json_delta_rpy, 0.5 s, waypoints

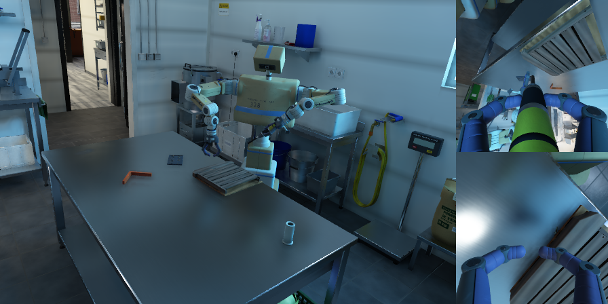R 394 -280 65, 7 8 -99, 9 99 9, 18, tips 0 -17 130, 0 17 131. L 393 31 262, 6 -75 -66, 98 15 -9, 25, tips 0 22 130, 0 -19 130. Base. Camera 2334 156 894, -92 -16 -37, -20 98 7

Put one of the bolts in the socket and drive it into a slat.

{"right": {"position": {"x": -5.5, "y": 27.4, "z": -4.7}, "rotation": {"roll": -1.7, "pitch": -3.9, "yaw": 30.6}, "grip": 0.18, "thumb": {"thumb_x": 0.0, "thumb_y": -3.1, "thumb_z": 0.0}, "index": {"index_x": 0.0, "index_y": 2.7, "index_z": -0.8}}, "left": {"position": {"x": 0.0, "y": -0.1, "z": 0.7}, "rotation": {"roll": 0.1, "pitch": 0.0, "yaw": 0.0}, "grip": 0.08, "thumb": {"thumb_x": 0.0, "thumb_y": -19.0, "thumb_z": -10.4}, "index": {"index_x": 0.0, "index_y": 29.1, "index_z": -21.0}}}
